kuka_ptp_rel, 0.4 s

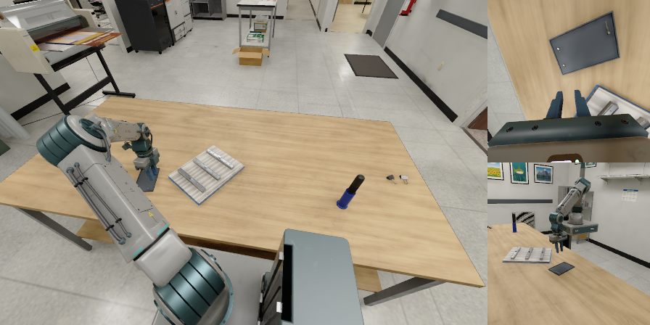R joints 28 57 -34 83 37 60 106, 443 -418 91, -3 16 -99, -1 -99 -16, 22. Torso joints 533. Base. Head -80 47. Camera -62 72 784, 12 -67 -73, -98 -17 0

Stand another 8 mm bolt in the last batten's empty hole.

PTP_REL {A1 -0.18, A2 5.13, A3 3.60, A4 -8.41, A5 -1.12, A6 3.32, A7 -3.14}
